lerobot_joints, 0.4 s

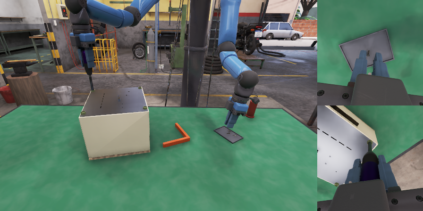R joints 1 52 51 0 -103 1, 706 -230 326, 0 0 -100, -5 -100 0, 31. L joints 26 8 76 9 -83 -88, 452 364 61, 8 -13 -99, -87 -49 -1, 16. Torso joints 802. Base. Camera 1181 369 492, -78 -42 -46, -47 88 1
{"right_j1.pos": 1.3, "right_j2.pos": 52.3, "right_j3.pos": 50.6, "right_j4.pos": -0.3, "right_j5.pos": -102.7, "right_j6.pos": 1.3, "right_grip.pos": 33, "left_j1.pos": 26.4, "left_j2.pos": 7.7, "left_j3.pos": 76.2, "left_j4.pos": 9.1, "left_j5.pos": -83.4, "left_j6.pos": -88.1, "left_grip.pos": 17, "t1.pos": 801.9, "forward.pos": 0.0, "left.pos": 0.0, "turn_left.pos": 0.0}

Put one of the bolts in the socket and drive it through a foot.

{"right_j1.pos": 1.4, "right_j2.pos": 52.1, "right_j3.pos": 49.5, "right_j4.pos": 0.0, "right_j5.pos": -101.6, "right_j6.pos": 1.4, "right_grip.pos": 23, "left_j1.pos": 26.3, "left_j2.pos": 7.9, "left_j3.pos": 75.9, "left_j4.pos": 9.0, "left_j5.pos": -83.4, "left_j6.pos": -87.9, "left_grip.pos": 17, "t1.pos": 801.5, "forward.pos": 0.0, "left.pos": 0.1, "turn_left.pos": 0.0}
